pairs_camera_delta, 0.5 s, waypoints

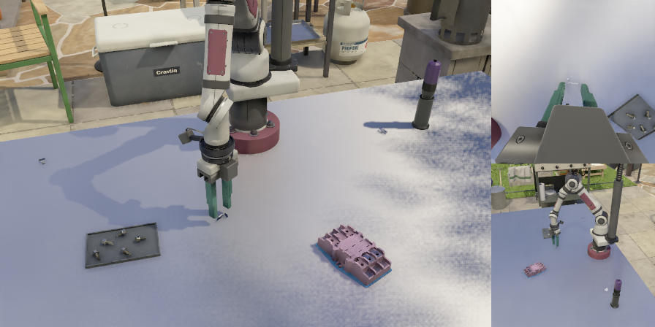R -55 95 1067, 1 81 59, -66 45 -60, 32. Camera 744, -1 -80 -59

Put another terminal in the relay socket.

position x=+0 y=+12 z=+11 rotation rx=+0.0 ry=+1.0 rz=+0.2
